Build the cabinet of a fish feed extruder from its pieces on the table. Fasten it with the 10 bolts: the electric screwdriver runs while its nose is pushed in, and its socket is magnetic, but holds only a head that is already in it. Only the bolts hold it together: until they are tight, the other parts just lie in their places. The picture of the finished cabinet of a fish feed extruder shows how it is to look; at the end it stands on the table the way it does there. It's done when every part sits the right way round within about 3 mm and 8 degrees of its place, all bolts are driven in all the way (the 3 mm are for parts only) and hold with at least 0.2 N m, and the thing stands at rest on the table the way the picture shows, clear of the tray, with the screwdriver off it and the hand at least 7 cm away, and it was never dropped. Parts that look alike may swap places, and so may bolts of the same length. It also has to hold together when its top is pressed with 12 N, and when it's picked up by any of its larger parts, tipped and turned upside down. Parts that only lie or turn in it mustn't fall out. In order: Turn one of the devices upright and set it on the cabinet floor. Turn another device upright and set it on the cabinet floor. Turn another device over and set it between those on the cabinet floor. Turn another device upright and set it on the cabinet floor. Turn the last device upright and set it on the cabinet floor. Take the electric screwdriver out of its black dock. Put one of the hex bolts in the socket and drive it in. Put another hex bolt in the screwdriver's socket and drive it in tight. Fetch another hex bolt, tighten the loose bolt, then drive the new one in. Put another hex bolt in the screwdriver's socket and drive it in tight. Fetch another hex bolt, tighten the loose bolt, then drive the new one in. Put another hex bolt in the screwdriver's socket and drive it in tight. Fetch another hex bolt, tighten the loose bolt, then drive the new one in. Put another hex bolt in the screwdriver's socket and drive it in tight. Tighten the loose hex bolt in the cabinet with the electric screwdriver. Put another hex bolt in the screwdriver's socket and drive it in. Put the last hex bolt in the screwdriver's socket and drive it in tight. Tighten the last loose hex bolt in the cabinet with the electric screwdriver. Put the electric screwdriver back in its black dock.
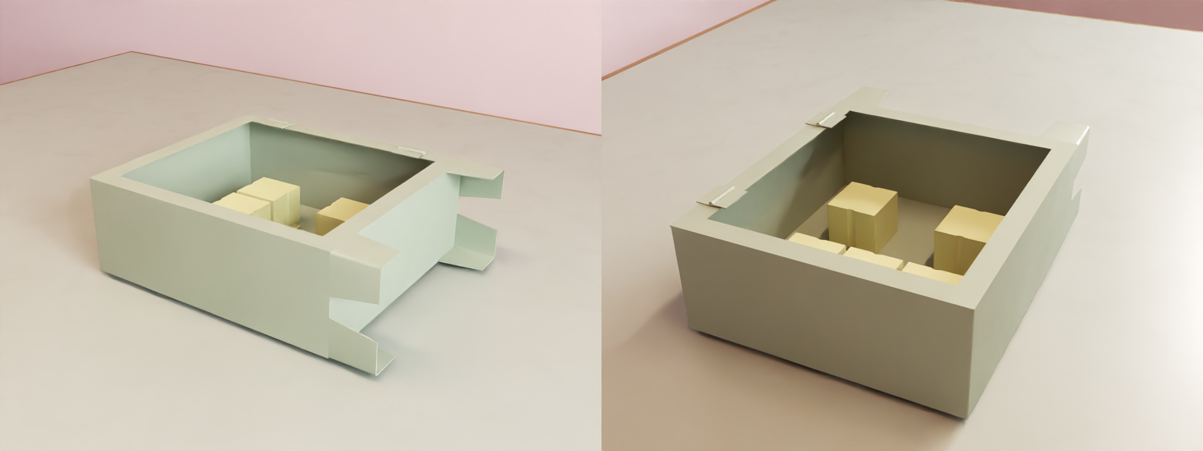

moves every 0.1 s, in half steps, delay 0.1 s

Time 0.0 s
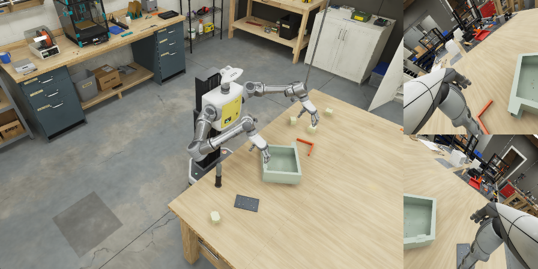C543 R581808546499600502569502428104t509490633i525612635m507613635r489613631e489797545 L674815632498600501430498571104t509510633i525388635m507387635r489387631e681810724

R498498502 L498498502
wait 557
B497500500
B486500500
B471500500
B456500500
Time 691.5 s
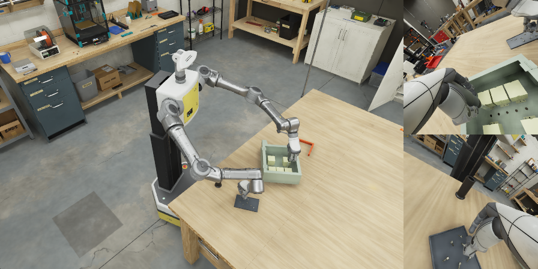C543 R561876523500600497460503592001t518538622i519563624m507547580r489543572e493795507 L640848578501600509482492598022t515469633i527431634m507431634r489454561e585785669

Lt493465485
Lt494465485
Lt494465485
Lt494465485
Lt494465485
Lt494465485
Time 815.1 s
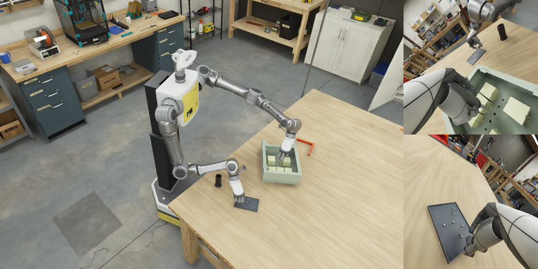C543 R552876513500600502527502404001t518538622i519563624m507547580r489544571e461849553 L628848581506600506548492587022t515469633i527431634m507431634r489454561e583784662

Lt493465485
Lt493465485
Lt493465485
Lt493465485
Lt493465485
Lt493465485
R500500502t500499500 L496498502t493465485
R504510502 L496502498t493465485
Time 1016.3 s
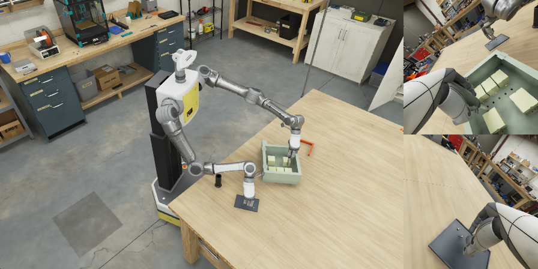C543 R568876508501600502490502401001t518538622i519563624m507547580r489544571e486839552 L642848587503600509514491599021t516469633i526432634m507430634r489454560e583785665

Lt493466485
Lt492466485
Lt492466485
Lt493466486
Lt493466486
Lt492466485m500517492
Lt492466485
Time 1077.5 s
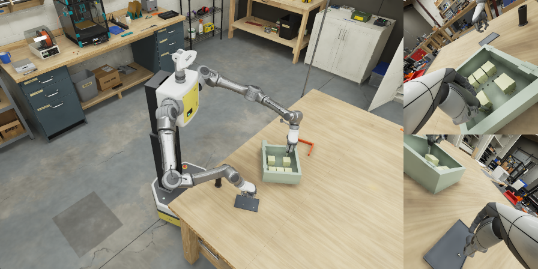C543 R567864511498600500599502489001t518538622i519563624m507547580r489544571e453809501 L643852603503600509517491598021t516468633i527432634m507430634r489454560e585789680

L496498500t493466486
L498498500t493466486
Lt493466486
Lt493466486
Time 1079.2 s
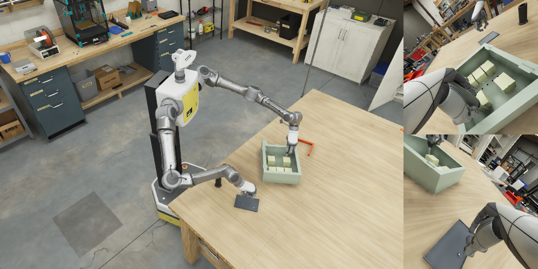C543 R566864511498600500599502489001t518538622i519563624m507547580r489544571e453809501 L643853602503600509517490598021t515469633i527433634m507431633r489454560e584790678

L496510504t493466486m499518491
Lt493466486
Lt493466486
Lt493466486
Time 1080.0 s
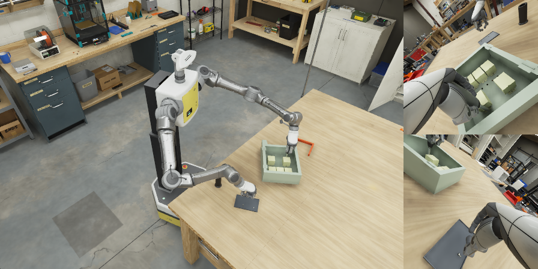C543 R566864511498600500599502489001t518538622i519563624m507547580r489544571e453809501 L643853602503600509517490598021t515469633i527433634m506431633r489454560e584790678

Lt493466485
L498510504t493466485
Lt493466486
Lt493466486
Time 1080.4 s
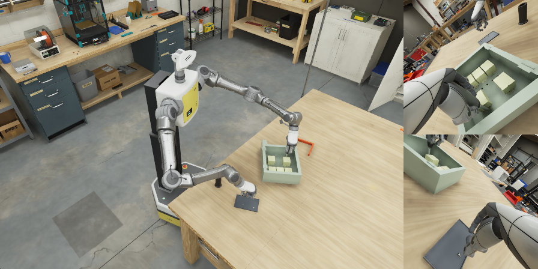C543 R566864511498600500599502489001t518538622i519563624m507547580r489544571e453809501 L643854602503600509517490598021t516469633i527433634m506431633r489454560e584790678

Lt493466486
Lt493466486
L498510502t493466485
Lt493466485
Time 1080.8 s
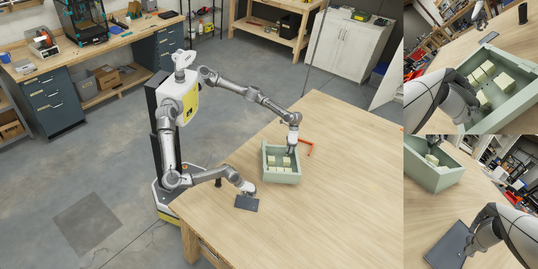C543 R566864511498600500599502489001t518538622i519563624m507547580r489544571e453809501 L643854602503600509517490598021t516469633i527433634m506431633r489454560e584790678

Lt493466485
L498510502t493466485
Lt493466486
Lt493466485
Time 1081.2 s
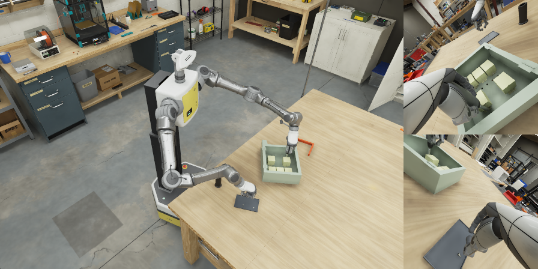C543 R566864511498600500599502489001t518538622i519563624m507547580r489544571e453809501 L643854602503600509517490598021t515469633i527433634m506431633r489454560e584790678

L498510504t493466485i497512496
L496510504t493466485
Lt493466486
Lt493466486
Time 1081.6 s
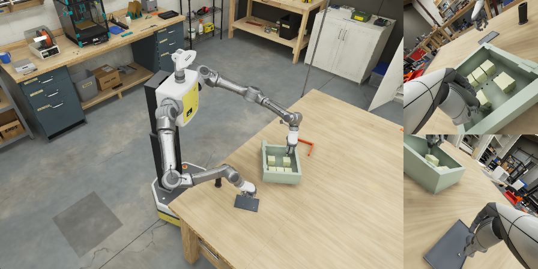C543 R566864511498600500599502489001t518538622i519563624m507547580r489544571e454809501 L643854602503600509517490598021t516469633i527433634m506431633r489454560e584790678

Lt493466486
L498510502t493466486i497513496
Lt493466486
Lt493465486
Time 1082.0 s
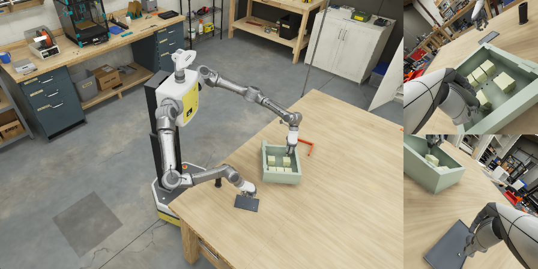C543 R566864511498600500599502489001t518538622i519563624m507547580r489544571e453809501 L643854602503600509517491598021t515469633i526433634m506431633r489454560e584790678

Lt493465485
Lt493465485
Lt493465485
Lt493465485
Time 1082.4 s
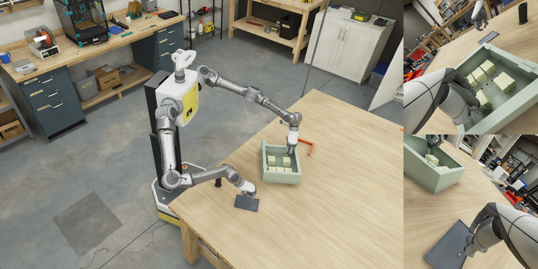C543 R566864511498600500599502489001t518538622i519563624m507547580r489544571e454809501 L643854602502600509517490598021t515469633i526433634m506431633r489454560e584790677

Lt493465485
Lt493465485
Lt493465485
Lt493465485
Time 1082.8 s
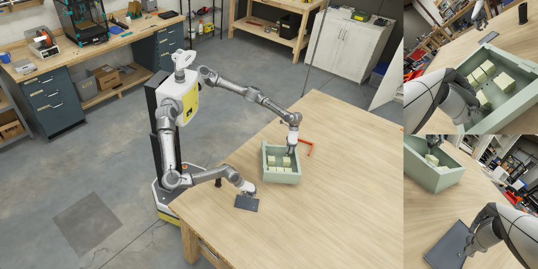C543 R566864511498600500599502489001t518538622i519563624m507547580r489544571e454809501 L643854602502600509517490598021t515469633i526433634m506431633r489454560e584790677

Lt493465485
Lt493465485
L498508504t493465485
L498502504t493465485m500517492
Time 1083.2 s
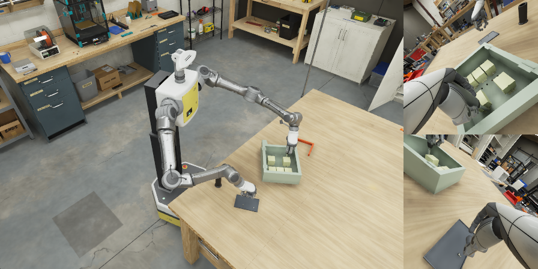C543 R566864511498600500599502489001t518538622i519563624m507547580r489544571e454809501 L643854602502600509517490598021t515469633i526433634m506431633r489454560e584790677

L498494502t492465485
L498480502t492465485
L498464502t492465485e508480504
L498442502t492466485
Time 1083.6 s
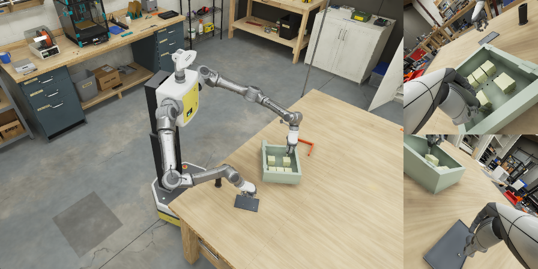C543 R567864511498600500599503489001t518538622i519563624m507547580r489544571e453809501 L643853602502600510517490598021t516469633i526432634m507430634r489454560e584790679

L498428504t492465485
L498426502t492465485
L498434492t492466485
L495452472t492466485
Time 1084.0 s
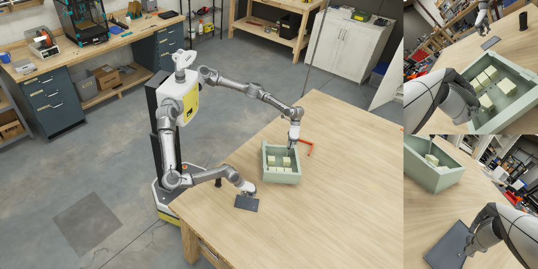C543 R566864511498600500599502489001t518538622i519563624m507547580r489544571e453809501 L643841602503600509517491598021t516469633i526432634m507431634r489454560e587784682

L492468452t492466485
L489486437t492466485
L488498439t492466485
L490518456t492466486
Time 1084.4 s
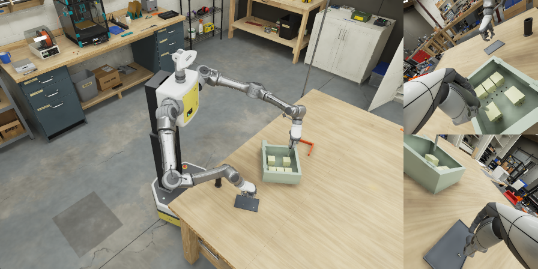C543 R567864511497600500599503489001t518538622i519563624m507547580r489544571e453809501 L642834594502600509517491598021t516469633i526432634m507431634r489454560e587780674

L493534476t492466486
L494548492t492466485
L496548500t492466485
L496538502t492466485
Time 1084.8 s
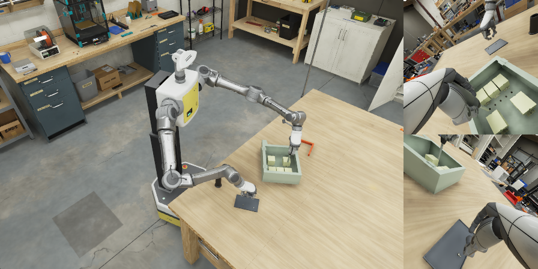C543 R567864511498600500599502489001t518538622i519563624m507547580r489544571e453809501 L641841586502600509517491598021t516469633i526432634m507431634r489454560e584782666

L496522502t492466485
Lt492466485
Lt492466486
Lt492466486
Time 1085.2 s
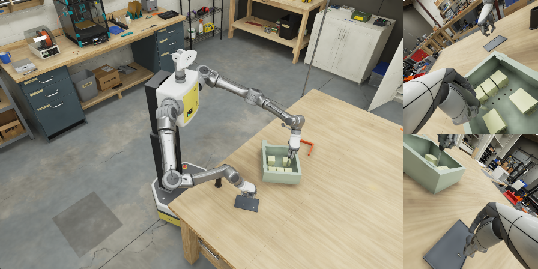C543 R567864511498600500599502489001t518538622i519563624m507547580r489544571e453809501 L641847586502600509517491598021t516469633i526432634m507431634r489454560e583785664

Lt492466485
Lt492466485
Lt492466485
Lt492466486
Lt492466486
Lt492466485
Lt492466485
Lt492466486
Lt492466486
Lt492466485
Lt492466485
Lt492466486
Lt492466486
Lt492466486
Lt492466485
Lt492466485
Lt492466486i498513495
Lt492466486
Lt492466485
Lt492466486
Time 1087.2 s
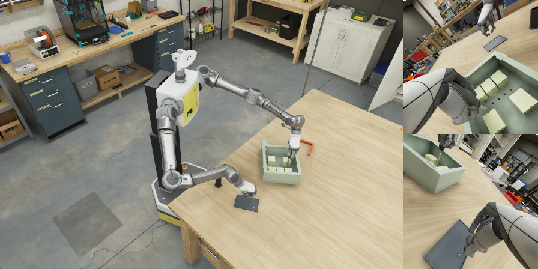C543 R567864511498600500599502489001t518538622i519563624m507547580r489544571e453809501 L641847586503600509517491598021t516469633i527433634m507431634r489454560e583785664

Lt492466486
Lt492466486
Lt492466486
Lt492466486
Lt493466486
Lt493466486
Lt493466486
Lt493466486
Lt493466486
Lt493466486
Lt493466486
Lt493466486
Lt493466486
Lt493466486
Lt493466486
Lt493466486
Lt493466486
Lt493466486
Lt493466486
Lt493466486
Lt493466486
Lt493466486
Lt493466486
Lt493466486
Lt493466486
Lt493466486
Lt493466486
L498500508t493466486
L499506514t493466486
L499510518498500500500t493466486
L497512514t493466486
L496512510t493466486
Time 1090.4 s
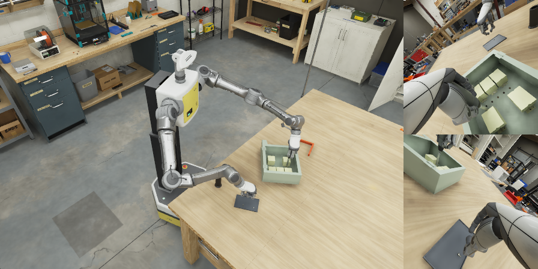C543 R567864511498600500599502489001t518538622i519563624m507547580r489544571e453809501 L642849588503600509517491598021t516469633i527433634m507431634r489454560e583786665

L496510504t493466486
L496508502t493466486
L496506502t493466486
L496506504t493465486
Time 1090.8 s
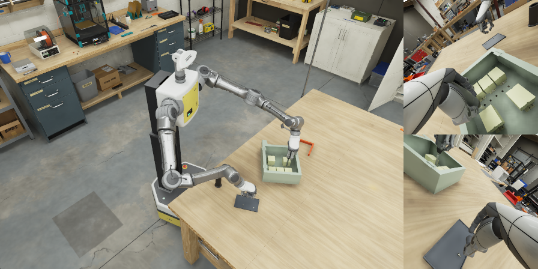C543 R567864511498600500599502489001t518538622i519563624m507547580r489544571e453809501 L642852588502600508517492598021t515469633i527433634m507431633r489454560e582787664

L496508504t493465486
L496510504t493465486
Lt493465485
L498508506t493465485
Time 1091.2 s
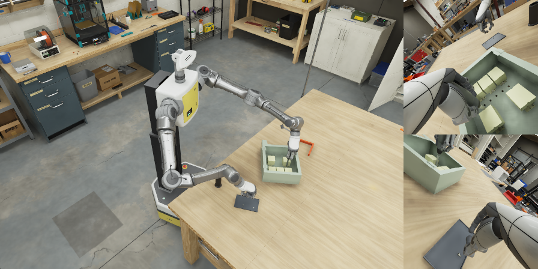C543 R566864511498600500599502489001t518538622i519563624m507547580r489544571e453809501 L642853588503600508517492598021t515469633i527433634m507431633r489454560e582787663

Lt493466486
L500508506t493466486m499517492
R500498502 Lt493465485
L496508504t493465485
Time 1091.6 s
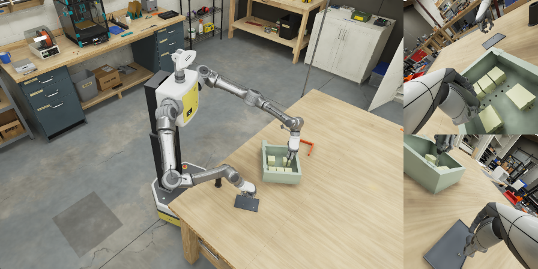C543 R566864511498600500599502489001t518538622i519563624m507547580r489544571e453809501 L642853588502600508517491598021t515469633i527433634m507431633r489454560e582787662

Lt493465485
L496508506t493465485
Lt493465485
L498508506t493465485
